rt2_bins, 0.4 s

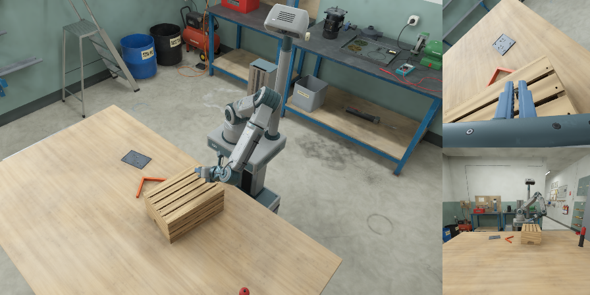R 445 78 213, -3 -87 -49, -84 29 -47, 6. Base. Camera 1187 840 1351, -56 -47 -68, -66 75 2

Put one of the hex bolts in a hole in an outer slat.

0 118 201 125 91 200 148 255 128 128 128
